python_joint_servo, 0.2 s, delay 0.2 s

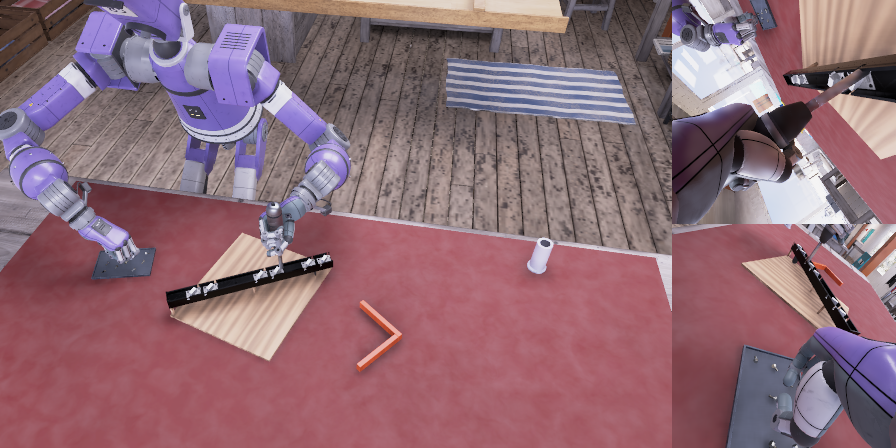R joints 97 38 -80 94 91 -55 -36, 498 -38 27, -1 -1 -100, 10 100 -1, 3, tips 17 34 106, 18 61 107, 6 43 74, -10 40 66. L joints 21 43 28 112 90 -49 -129, 531 394 171, 96 19 -20, -16 98 15, 0, tips 37 -66 101, 20 -35 71, 6 -35 70, -9 -31 66. Torso joints 358. Base. Camera 1317 710 1082, -70 -15 -70, -21 98 -1
right.servo_j([1.686, 0.657, -1.397, 1.641, 1.590, -0.966, -0.632])
right.gripper.move(0.003)
right.move_thumb(0.017, 0.034, 0.106)
right.move_index(0.018, 0.061, 0.107)
right.move_middle(0.006, 0.043, 0.074)
right.move_ring(-0.010, 0.040, 0.066)
left.servo_j([0.359, 0.751, 0.494, 1.946, 1.571, -0.855, -2.256])
left.gripper.move(0.000)
left.move_thumb(0.037, -0.066, 0.101)
left.move_index(0.020, -0.035, 0.071)
left.move_middle(0.006, -0.035, 0.070)
left.move_ring(-0.009, -0.031, 0.066)
torso.move(0.358)
base.move(0.000, 0.000, 0.000)

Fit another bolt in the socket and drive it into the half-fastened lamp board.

right.servo_j([1.668, 0.652, -1.402, 1.636, 1.575, -0.951, -0.635])
right.gripper.move(0.004)
right.move_thumb(0.017, 0.033, 0.106)
right.move_middle(0.006, 0.043, 0.073)
left.servo_j([0.357, 0.743, 0.493, 1.942, 1.576, -0.853, -2.280])
left.move_thumb(0.034, -0.073, 0.097)
left.move_index(0.023, -0.043, 0.056)
left.move_middle(0.006, -0.042, 0.055)
left.move_ring(-0.010, -0.043, 0.052)
